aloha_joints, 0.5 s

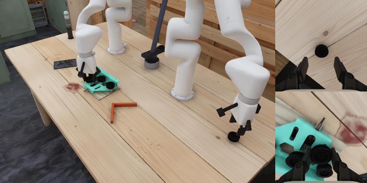R joints 63 15 -27 132 12 35 -12, 426 -64 55, 0 0 -100, 63 -77 0, 49. L joints -36 -6 -43 146 -6 39 -109, 135 699 94, 0 -1 -100, -57 -82 1, 66. Camera 890 962 810, -49 -61 -62, -78 62 0
[-0.633, -0.099, -0.745, 2.551, -0.103, 0.672, -1.904, 0.74, 1.099, 0.264, -0.466, 2.304, 0.214, 0.609, -0.215, 0.55]

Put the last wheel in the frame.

[-0.633, -0.100, -0.745, 2.551, -0.104, 0.672, -1.904, 0.74, 1.037, 0.261, -0.397, 2.304, 0.172, 0.606, -0.556, 0.34]
